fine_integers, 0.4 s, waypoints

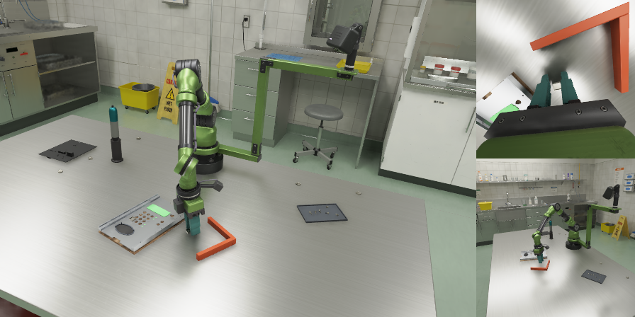R 406 177 15, -9 7 -99, 61 79 0, 24. Camera 1200 601 703, -84 -31 -44, -38 92 7
40606,17706,1544,-9838,-28727,-509,2370

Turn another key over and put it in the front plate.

40867,17560,2086,-10229,-29855,110,2370
